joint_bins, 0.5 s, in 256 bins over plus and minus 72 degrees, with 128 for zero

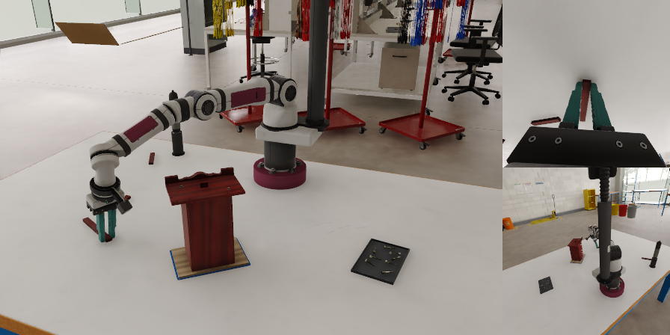R joints 24 80 29 -40 85 72, 502 -287 14, -10 -24 -97, 91 -42 1, 15. Camera 1274 463 649, -83 -37 -41, -40 92 -2

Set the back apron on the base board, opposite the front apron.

128 123 131 127 131 126 0
